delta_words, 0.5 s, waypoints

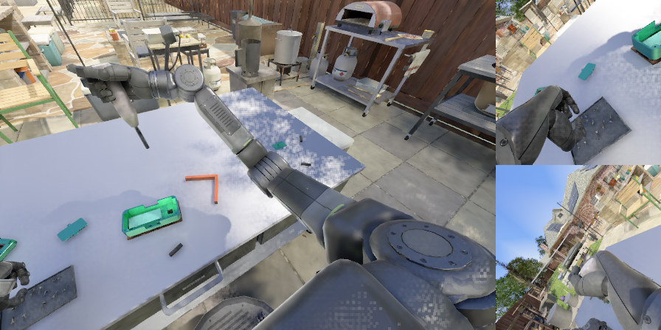R -333 158 360, -57 -9 -81, -82 -2 58, 0, tips 36 63 104, 20 35 75, 6 35 75, -9 29 72, -20 27 70. L -514 542 90, 0 100 0, 53 0 -85, 1, tips 18 -35 106, 18 -58 108, 7 -44 74, -10 -40 66, -21 -39 59. Base. Head -32 43. Camera 601, 3 72 69, 100 -4 0

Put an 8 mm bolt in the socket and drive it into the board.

R right 1 up 1 tipaway 0t498512493i500507476m500509475r499510474l499513474 L right 1 up 1 tipaway 0 close 1t500500500i500500500m500500500r500500500l500500500 B491583500
